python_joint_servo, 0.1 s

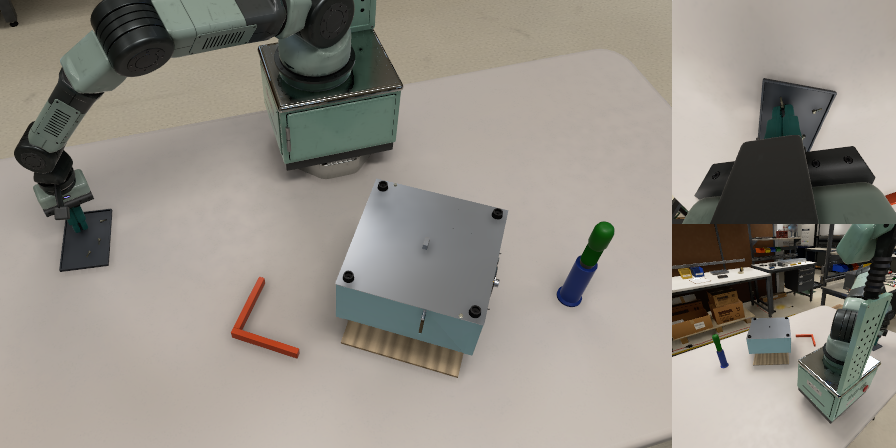R joints 63 69 -28 84 45 38 54, 90 -569 21, 0 0 -100, -25 97 0, 5. Camera 1046 -285 1085, -60 17 -78, 27 96 0
arm.servo_j([1.099, 1.202, -0.485, 1.468, 0.777, 0.668, 0.941])
arm.gripper.move(0.005)

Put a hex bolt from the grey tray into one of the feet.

arm.servo_j([1.068, 1.140, -0.487, 1.538, 0.766, 0.660, 0.923])
arm.gripper.move(0.000)
